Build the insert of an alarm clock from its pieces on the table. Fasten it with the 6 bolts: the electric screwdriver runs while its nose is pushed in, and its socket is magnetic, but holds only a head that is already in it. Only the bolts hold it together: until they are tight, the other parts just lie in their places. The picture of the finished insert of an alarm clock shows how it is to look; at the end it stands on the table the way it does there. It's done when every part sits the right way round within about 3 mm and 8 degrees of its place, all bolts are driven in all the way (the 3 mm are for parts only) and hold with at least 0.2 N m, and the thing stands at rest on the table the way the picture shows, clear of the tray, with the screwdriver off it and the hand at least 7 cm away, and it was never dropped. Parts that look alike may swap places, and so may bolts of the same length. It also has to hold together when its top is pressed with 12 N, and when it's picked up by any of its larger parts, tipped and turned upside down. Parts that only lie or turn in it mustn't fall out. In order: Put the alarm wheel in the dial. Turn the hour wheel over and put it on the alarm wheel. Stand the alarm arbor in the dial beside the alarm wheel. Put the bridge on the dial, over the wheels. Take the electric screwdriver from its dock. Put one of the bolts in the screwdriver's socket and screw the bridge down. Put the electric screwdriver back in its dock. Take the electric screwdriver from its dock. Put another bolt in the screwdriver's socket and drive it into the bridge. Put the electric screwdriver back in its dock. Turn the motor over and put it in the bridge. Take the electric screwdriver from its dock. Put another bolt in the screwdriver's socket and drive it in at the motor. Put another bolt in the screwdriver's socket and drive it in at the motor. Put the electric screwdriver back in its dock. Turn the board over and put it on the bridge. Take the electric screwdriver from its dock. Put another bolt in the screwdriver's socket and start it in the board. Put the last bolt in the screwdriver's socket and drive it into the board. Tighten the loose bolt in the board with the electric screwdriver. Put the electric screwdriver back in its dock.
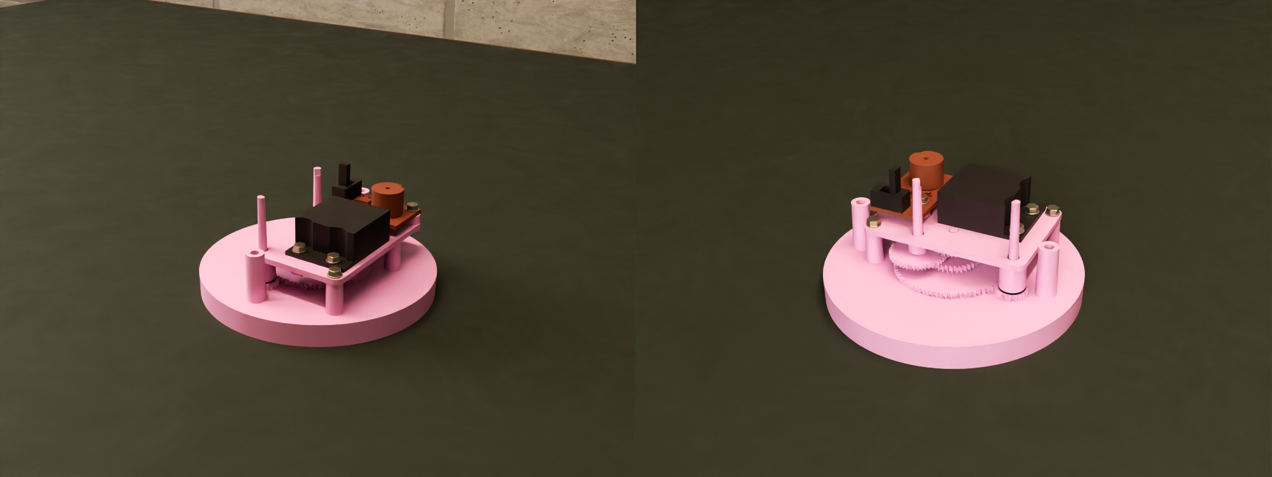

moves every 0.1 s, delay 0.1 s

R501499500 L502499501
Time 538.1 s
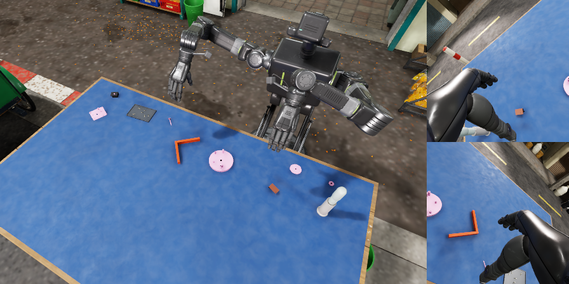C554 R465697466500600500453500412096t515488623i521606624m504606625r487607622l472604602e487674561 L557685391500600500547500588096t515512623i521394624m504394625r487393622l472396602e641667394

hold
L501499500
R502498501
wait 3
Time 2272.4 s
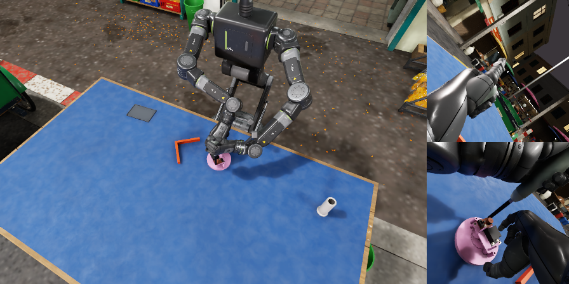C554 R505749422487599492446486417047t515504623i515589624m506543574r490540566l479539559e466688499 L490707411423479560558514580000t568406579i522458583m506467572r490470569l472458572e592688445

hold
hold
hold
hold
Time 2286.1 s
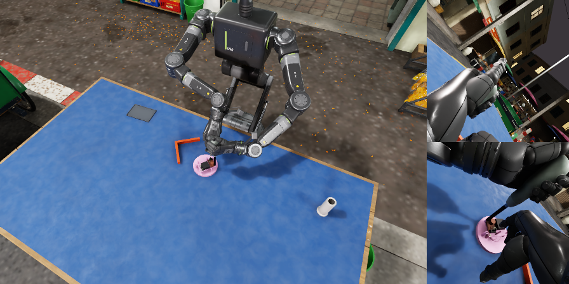C554 R498744422492599493480492402067t515490624i515600625m506543574r490540566l479539559e449689506 L490708411423479561559516579000t569407579i521458583m506467573r489470568l472458572e595705451

R485498494503482498500
R485498493502482498500
R485498493502483498500
R484498494502482498500 L502517499
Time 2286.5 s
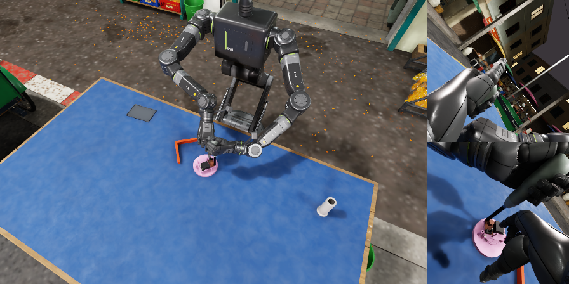C554 R492743420496600496506496400067t515490624i515600625m506543574r490540566l479539559e443688509 L489708411423479561559516579000t569407579i521458583m506467573r489470568l472458572e595705450

R485499494503482498500
R485499494502484498500
R489499495502486499500
R491501497501489499500
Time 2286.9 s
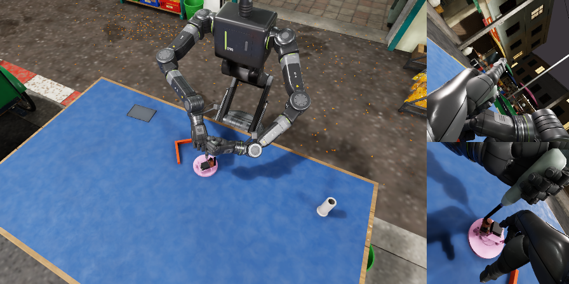C554 R486743418499600498530499405067t515490624i515600625m506543574r490540566l479539559e442688510 L489708411423479561559516579000t569407579i521458583m506467573r489470568l472458572e595705450

R495506499501494499500
R497511500501498500500
R499512499
R500510499
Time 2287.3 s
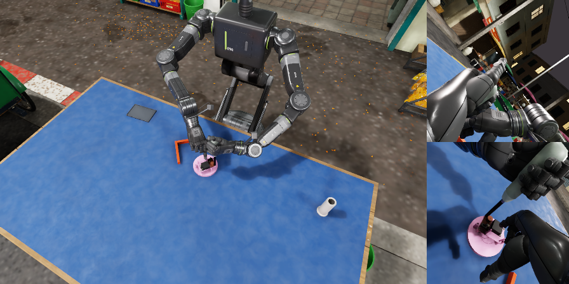C554 R484746417500600500537500407067t515490624i515600625m506543574r490540566l479539559e442691510 L489708411423479561559516579000t569407579i521458583m506467573r489470568l472458572e595705450

hold
hold
hold
hold
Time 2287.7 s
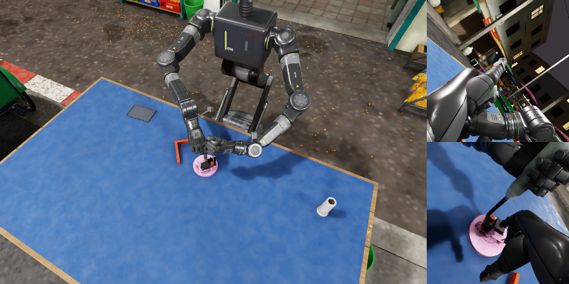C554 R484747417500600500537500407067t515490624i515600625m506543574r490540566l479539559e443692510 L489708411423479561559516579000t569407579i521458583m506467573r489470568l472458572e595705450

hold
hold
hold
hold
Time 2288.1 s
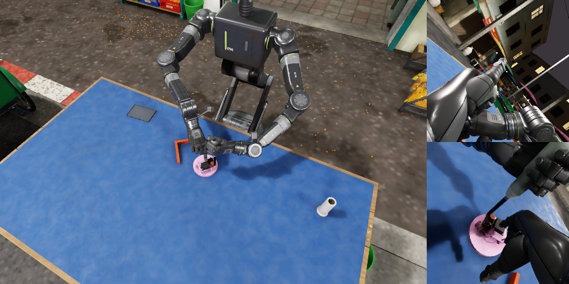C554 R484747417500600500537500407067t515490624i515600625m506543574r490540566l479539559e443691510 L489708411423479561559516579000t569407579i521458583m506467573r489470568l472458572e595705451

hold
hold
hold
hold
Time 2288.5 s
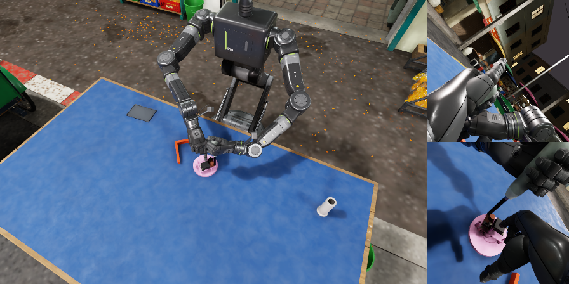C554 R484747417500600500537500407067t515490624i515600625m506543574r490540566l479539559e443691510 L489708411423479561559516579000t569407579i521458583m506467573r489470568l472458572e595705451

hold
hold
hold
hold
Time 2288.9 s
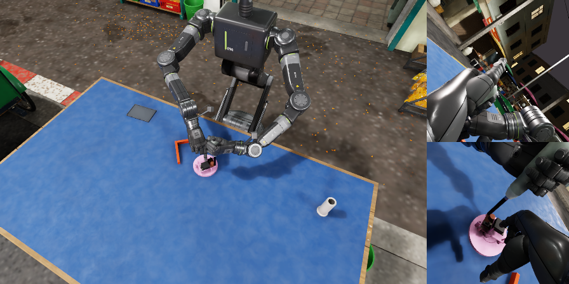C554 R484747417500600500537500407067t515490624i515600625m506543574r490540566l479539559e443691510 L489708411423479561559516579000t569407579i521458583m506467573r489470568l472458572e595705451

hold
hold
hold
hold
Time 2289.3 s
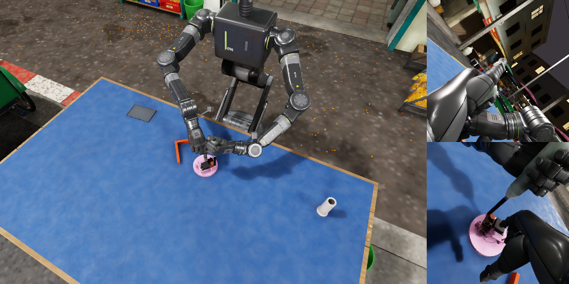C554 R484747417500600500537500407067t515490624i515600625m506543574r490540566l479539559e443691510 L489708411423479561559516579000t569407579i521458583m506467573r489470568l472458572e595705451

hold
hold
hold
hold
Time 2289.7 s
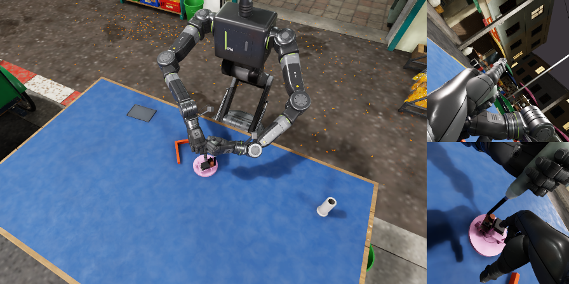C554 R484747417500600500537500407067t515490624i515600625m506543574r490540566l479539559e443691510 L489708411423479561559516579000t569407579i521458583m506467573r489470568l472458572e595705451

hold
hold
hold
hold
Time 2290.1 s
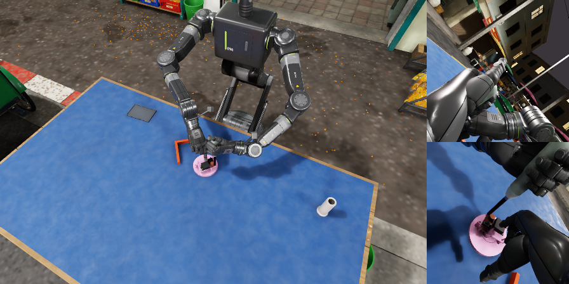C554 R484747417500600500537500407067t515490624i515600625m506543574r490540566l479539559e443691510 L489708411423479561559516579000t569407579i521458583m506467573r489470568l472458572e595705451

hold
hold
hold
hold
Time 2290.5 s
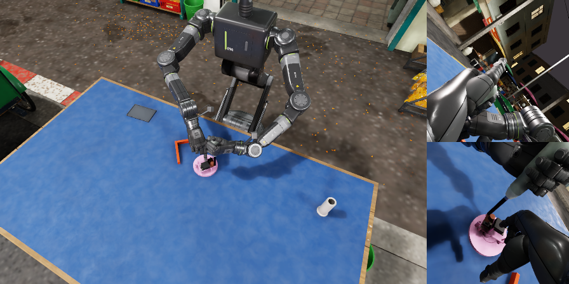C554 R484747417500600500537500407067t515490624i515600625m506543574r490540566l479539559e443691510 L489708411423479561559516579000t569407579i521458583m506467573r489470568l472458572e595705451

hold
hold
hold
hold
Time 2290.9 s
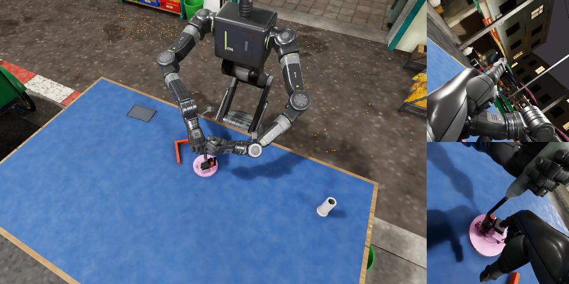C554 R484747417500600500537500407067t515490624i515600625m506543574r490540566l479539559e443691510 L489708411423479561559516579000t569407579i521458583m506467573r489470568l472458572e595705451

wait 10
L501512499
L500506499
L501501499
L501497500
